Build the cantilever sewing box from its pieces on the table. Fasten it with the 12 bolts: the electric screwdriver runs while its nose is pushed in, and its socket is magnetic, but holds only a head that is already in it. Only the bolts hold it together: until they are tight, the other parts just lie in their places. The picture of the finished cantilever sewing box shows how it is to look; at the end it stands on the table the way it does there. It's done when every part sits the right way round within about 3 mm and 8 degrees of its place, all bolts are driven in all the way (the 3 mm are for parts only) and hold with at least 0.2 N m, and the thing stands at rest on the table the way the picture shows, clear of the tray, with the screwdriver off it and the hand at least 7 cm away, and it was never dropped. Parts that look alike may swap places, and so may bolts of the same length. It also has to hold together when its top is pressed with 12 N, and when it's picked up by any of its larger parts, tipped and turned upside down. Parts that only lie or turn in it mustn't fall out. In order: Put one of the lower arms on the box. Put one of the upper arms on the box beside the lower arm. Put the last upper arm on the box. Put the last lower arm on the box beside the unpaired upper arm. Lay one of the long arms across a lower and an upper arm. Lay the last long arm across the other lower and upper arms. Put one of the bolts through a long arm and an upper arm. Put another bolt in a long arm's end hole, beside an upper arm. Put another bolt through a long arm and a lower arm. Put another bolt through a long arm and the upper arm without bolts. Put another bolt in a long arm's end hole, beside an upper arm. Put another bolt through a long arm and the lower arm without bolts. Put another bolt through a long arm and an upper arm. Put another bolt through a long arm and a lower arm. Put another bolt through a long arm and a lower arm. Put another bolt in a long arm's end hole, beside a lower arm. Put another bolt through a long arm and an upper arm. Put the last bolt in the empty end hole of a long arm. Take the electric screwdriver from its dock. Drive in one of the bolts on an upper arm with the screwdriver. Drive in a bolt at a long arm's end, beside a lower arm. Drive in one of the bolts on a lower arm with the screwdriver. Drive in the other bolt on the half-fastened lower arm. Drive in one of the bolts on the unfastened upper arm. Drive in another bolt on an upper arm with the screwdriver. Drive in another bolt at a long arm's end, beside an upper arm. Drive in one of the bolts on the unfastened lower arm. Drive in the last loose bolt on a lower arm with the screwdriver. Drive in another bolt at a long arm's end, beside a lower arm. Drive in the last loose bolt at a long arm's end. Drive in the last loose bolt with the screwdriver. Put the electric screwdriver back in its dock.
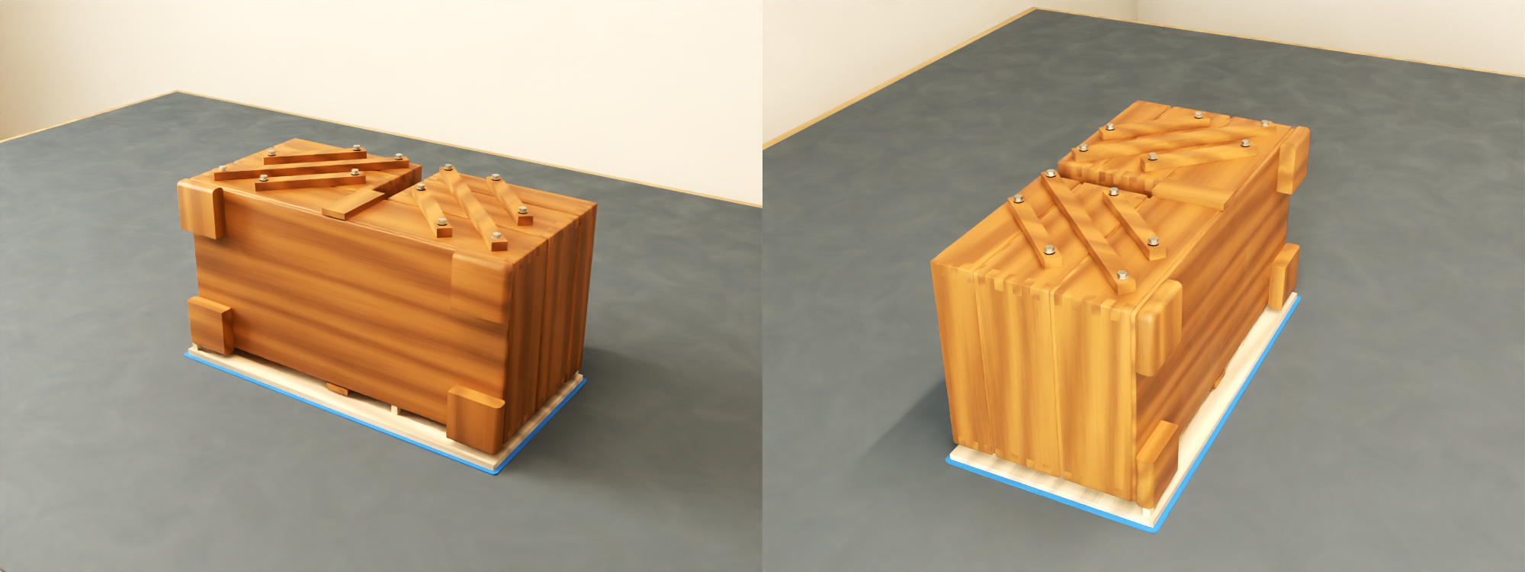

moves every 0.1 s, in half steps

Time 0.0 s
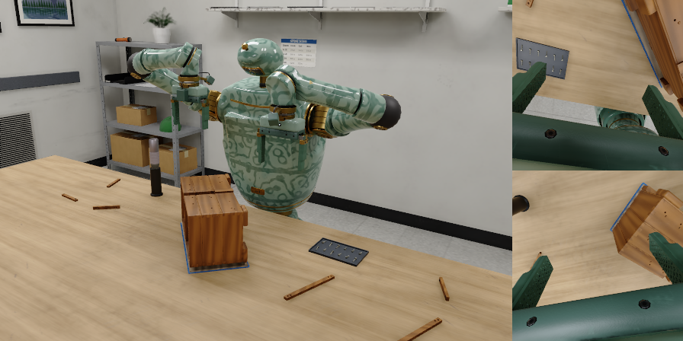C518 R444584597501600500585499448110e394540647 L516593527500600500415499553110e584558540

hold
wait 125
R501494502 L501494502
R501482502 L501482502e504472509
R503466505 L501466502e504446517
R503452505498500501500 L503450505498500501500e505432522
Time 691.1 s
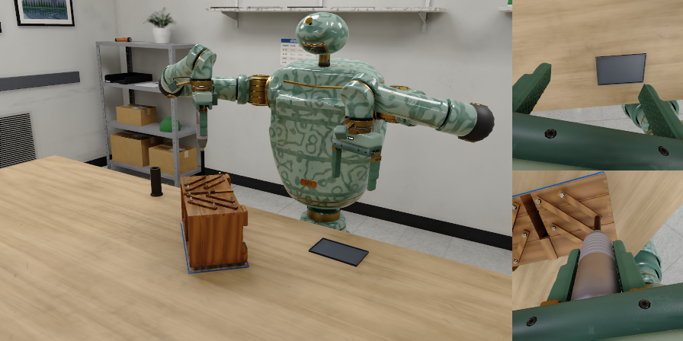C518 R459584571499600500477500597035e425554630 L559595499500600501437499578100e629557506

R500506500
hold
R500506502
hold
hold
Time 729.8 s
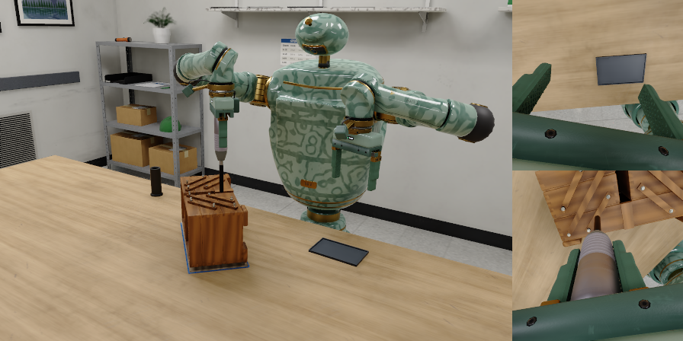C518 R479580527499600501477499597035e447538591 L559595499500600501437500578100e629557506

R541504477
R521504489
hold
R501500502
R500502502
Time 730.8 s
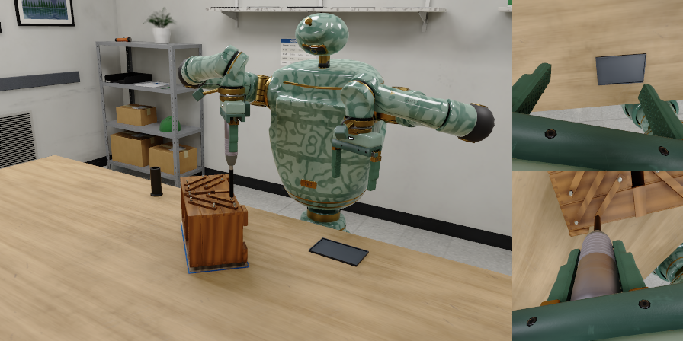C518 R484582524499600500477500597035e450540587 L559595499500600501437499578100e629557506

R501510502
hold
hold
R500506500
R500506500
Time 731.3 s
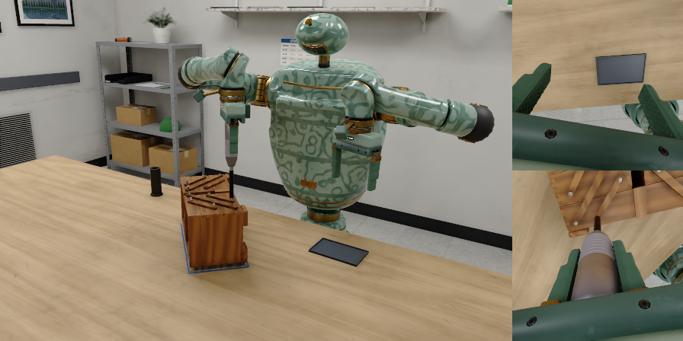C518 R484583524499600500477500597034e450540587 L559595499500600501437499578100e629557506

hold
hold
hold
R500506500
R500508500
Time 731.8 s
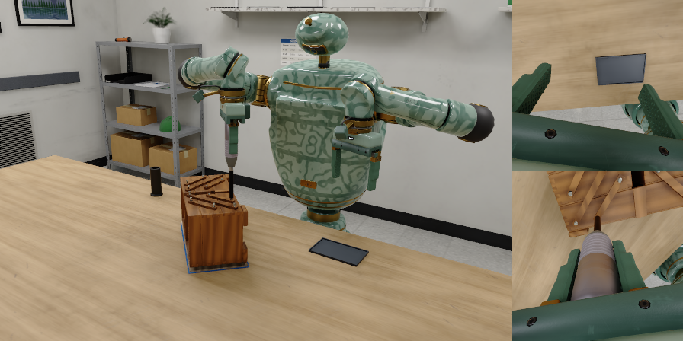C518 R484583524499600500477500597034e450540587 L559595499500600501437499578100e629557506

hold
hold
R501506502
hold
hold
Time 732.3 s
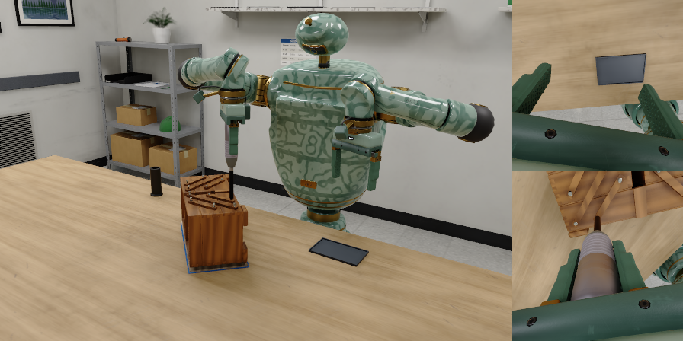C518 R484584524499600500477500597034e450540587 L559595499500600501437499578100e629557506

R500508500
hold
hold
hold
hold
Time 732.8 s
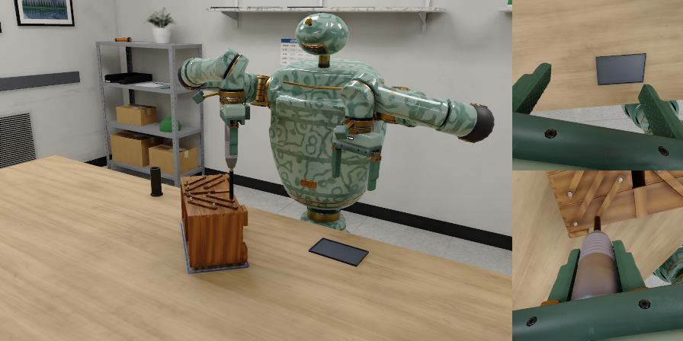C518 R484584524499600500477500597034e450541587 L559595499500600501437499578100e629557506

hold
hold
R501508502
hold
R500506500
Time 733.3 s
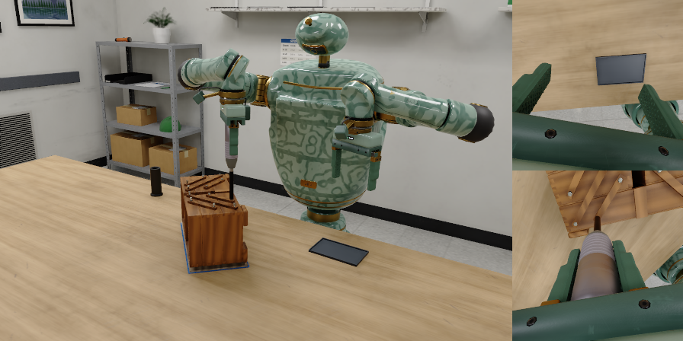C518 R484584524499600500477500597034e449541587 L559595499500600501437499578100e629557506

R500506500
hold
Re501486504
hold
R501506502
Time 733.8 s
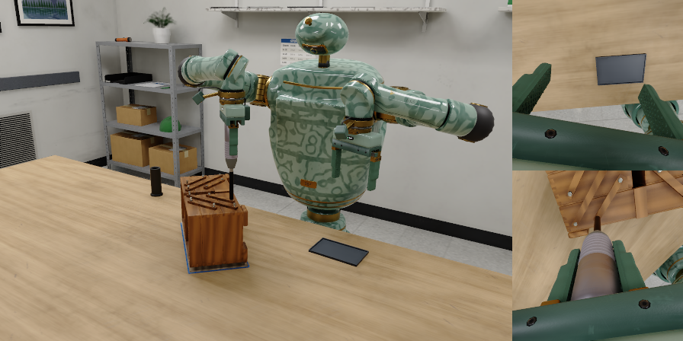C518 R484584524499600500477500597034e450539588 L559595499500600501437500578100e629557506

hold
R500508500
hold
hold
hold
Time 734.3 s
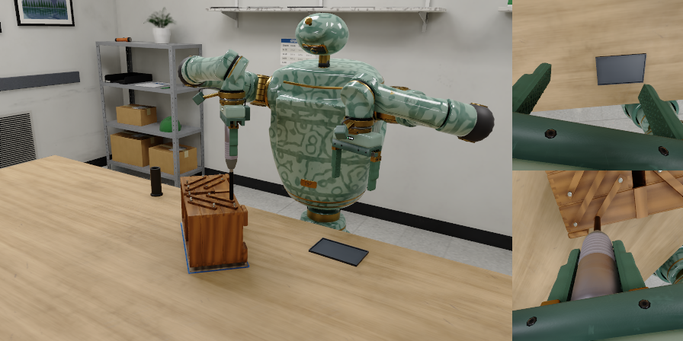C518 R484585524499600500477500597034e450539588 L559595499500600501437499578100e629557506

hold
hold
R501508502
hold
hold
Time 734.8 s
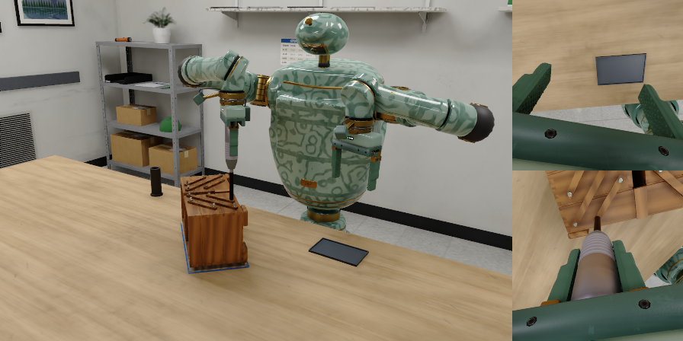C518 R484585524499600500477500597034e450539588 L559595499500600501437499578100e629557506

R500508500
hold
hold
hold
hold
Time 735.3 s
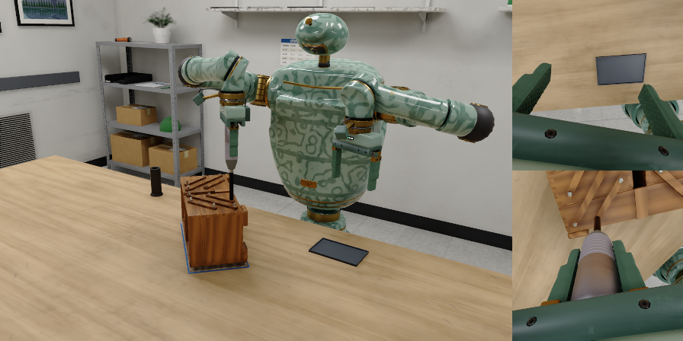C518 R484585524499600500477500597034e450539588 L559595499500600501437499578100e629557506

hold
hold
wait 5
R500500502
R500484502
R502474490
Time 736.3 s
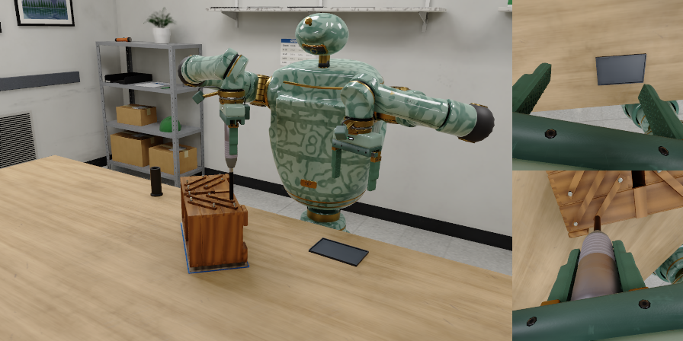C518 R484583523500600500477500597034e450538588 L559595499500600501437499578100e629557506

R508474465
R514482450
R514496450
R508502465
R504504484
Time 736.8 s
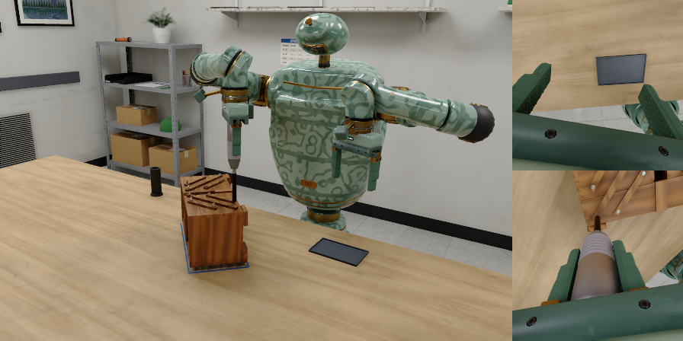C518 R486581513500600501477499597034e460536581 L559595499500600501437500578100e629557506

R502502499
R501502502
hold
R500502500
R502502500
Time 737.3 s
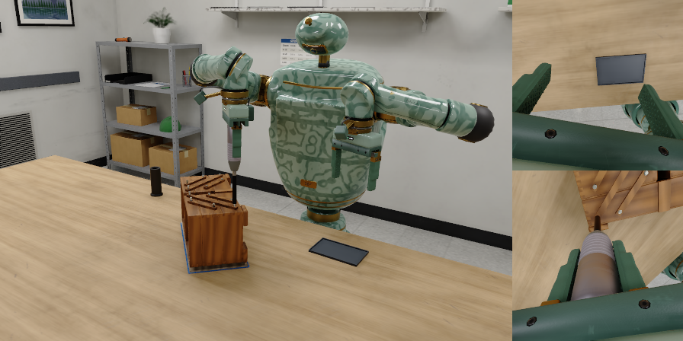C518 R487582513500600500477500597034e460537580 L559595499500600501437499578100e629557506

R501504502
R501508502
R500510500
R500506500
hold
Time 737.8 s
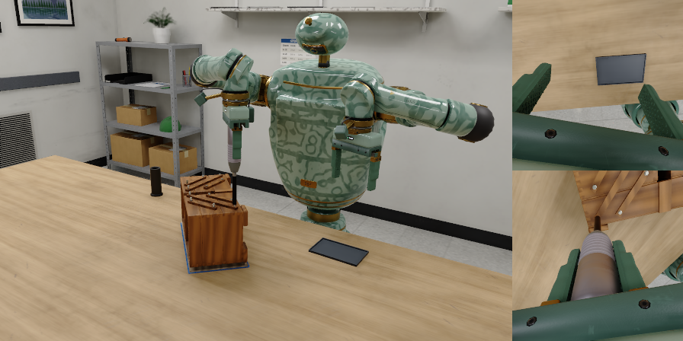C518 R487583513499600500477500597034e460538580 L559595499500600501437499578100e629557506

hold
hold
hold
hold
R500506502
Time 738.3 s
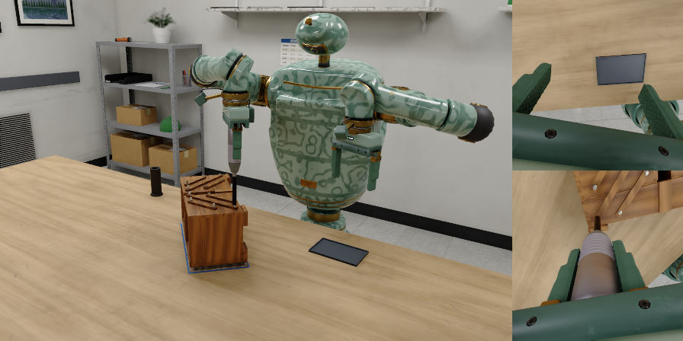C518 R487583513499600500477500597034e460538580 L559595499500600501437499578100e629557506

hold
R500506500
hold
R502508500
hold
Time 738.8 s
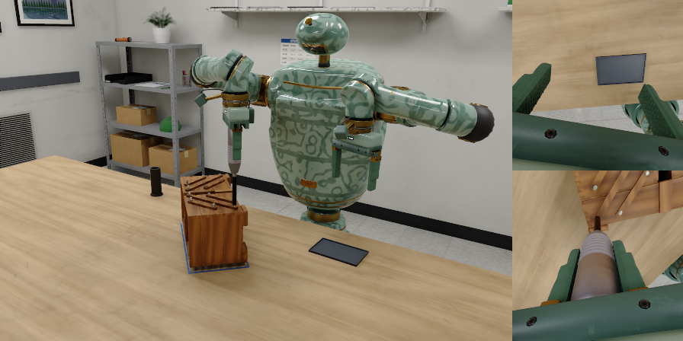C518 R487584513499600500477500597034e460538580 L559595499500600501437499578100e629557506

hold
hold
R500506500
R500508500
hold
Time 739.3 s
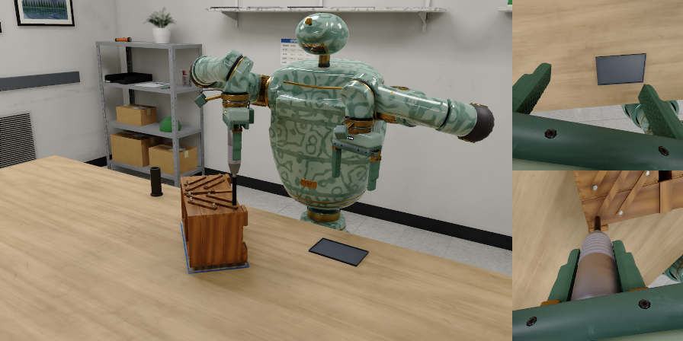C518 R487584513499600500477500597034e460538580 L559595499500600501437500578100e629557506

hold
hold
R500508500
hold
hold
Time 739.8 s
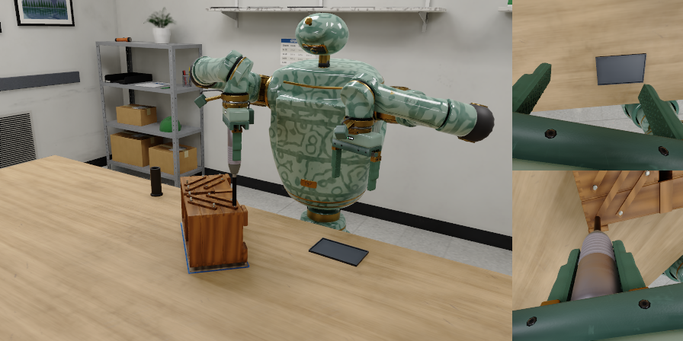C518 R487584513499600500477500597034e460538580 L559595499500600501437500578100e629557506

hold
hold
hold
hold
Re501488502
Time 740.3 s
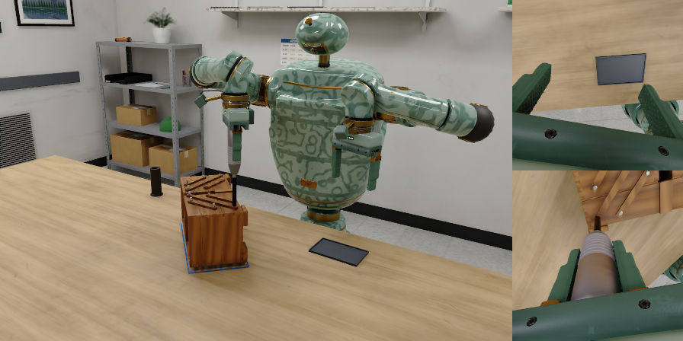C518 R487585513499600500477500597034e460538580 L559595499500600501437499578100e629557506

hold
R501506502
R501508502
hold
hold
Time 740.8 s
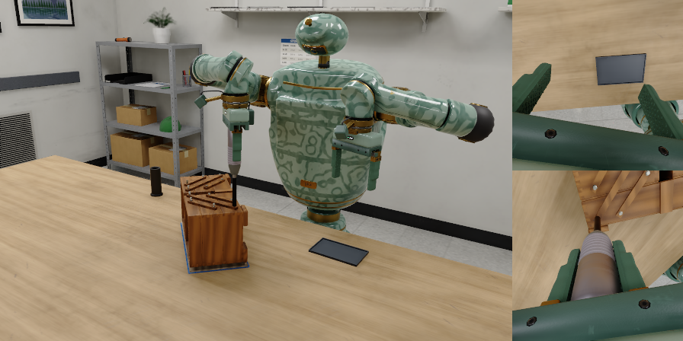C518 R487585513499600500477500597034e460537581 L559595499500600501437500578100e629557506

hold
R500508500
hold
hold
hold
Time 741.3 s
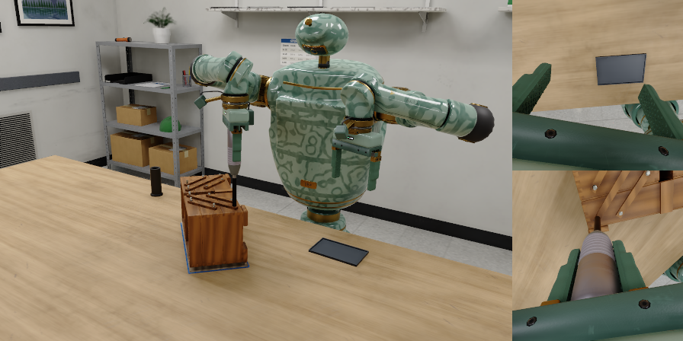C518 R487585513499600500477500597034e460537581 L559595499500600501437499578100e629557506

hold
hold
R502508500
hold
hold
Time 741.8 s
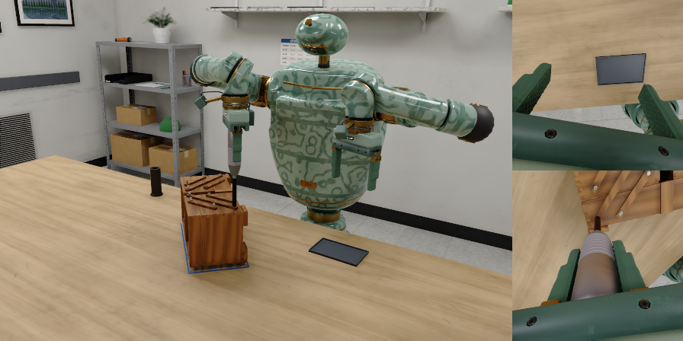C518 R487585513499600500476500597034e460537580 L559595499500600501437500578100e629557506

hold
R500508500
hold
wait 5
R500500502
R500486502
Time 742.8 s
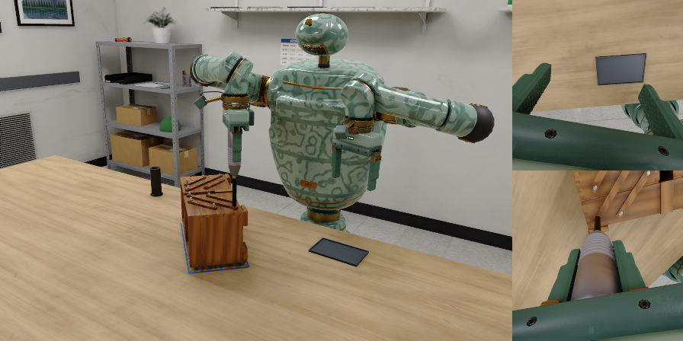C518 R487585513499600500477500597034e460537581 L559595499500600501437499578100e629557506

R490478500
R476474498
R459474498
R448486496
R450496494
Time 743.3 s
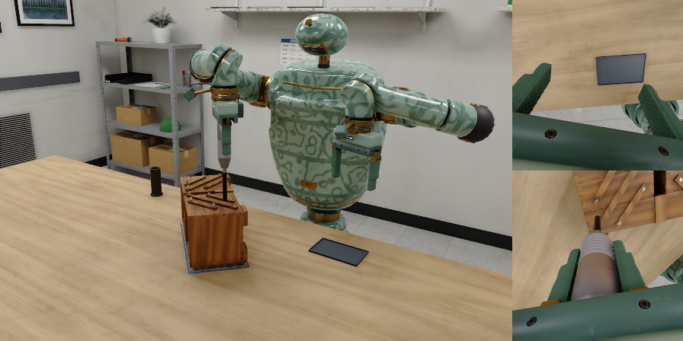C518 R479580512500600500477500597034e459534582 L559595499500600501437500578100e629557506

R462500497
R477500501
R489500502
R498502501
R500502500
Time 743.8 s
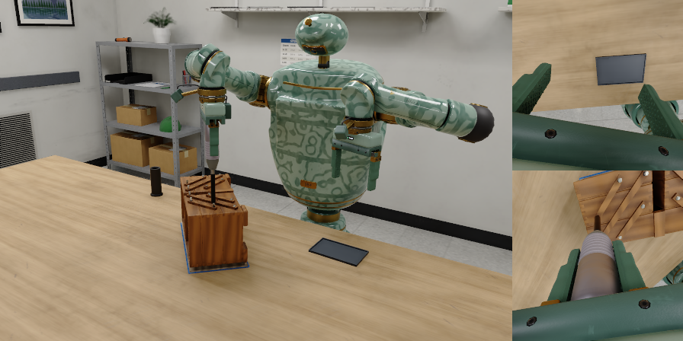C518 R473581511499600500477500597034e458535582 L559595499500600501437499578100e629557506

R502502500
R501502502
R501504502
R501504502
R502508500
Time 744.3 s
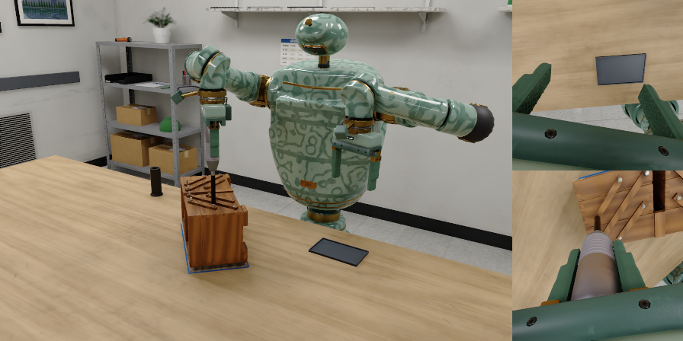C518 R473582511499600500477500597034e458535582 L559595499500600501437500578100e629557506

R500508500
R500508500
hold
hold
hold
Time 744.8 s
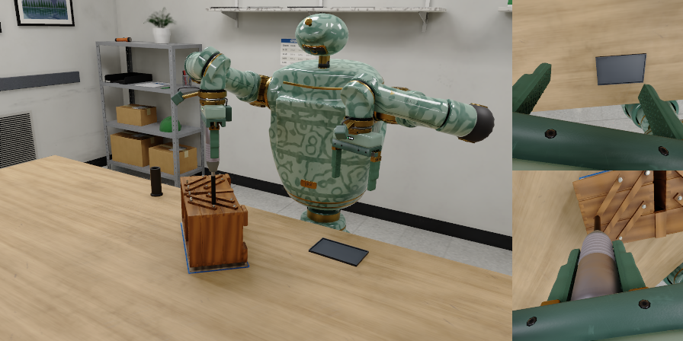C518 R473583511499600500477500597034e458536582 L559595499500600501437499578100e629557506

hold
hold
R502506500
R500508500
hold
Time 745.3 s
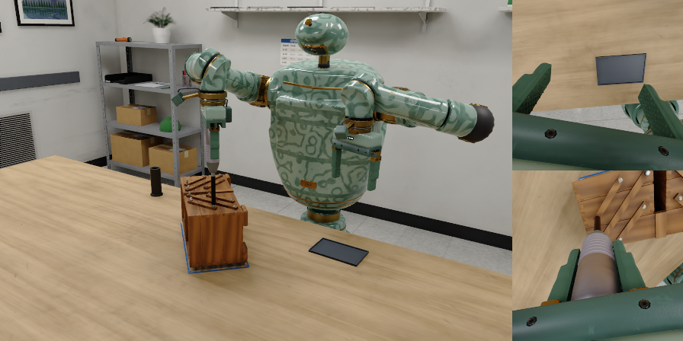C518 R473583511499600500477500597034e458536582 L559595499500600501437500578100e629557506

hold
R502506500
R502508500
hold
R500508500
